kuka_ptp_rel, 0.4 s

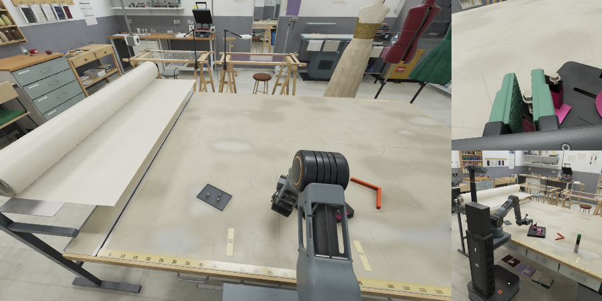R joints 2 50 115 -157 74 -8, 616 -87 878, 91 -40 -4, -40 -91 4, 13. Torso joints 465. Base. Camera 25 174 1502, 76 7 -64, 9 -100 0

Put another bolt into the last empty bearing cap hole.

PTP_REL {A1 -0.19, A2 0.42, A3 -0.49, A4 0.20, A5 -0.04, A6 -0.08}
GRIP(7.4)
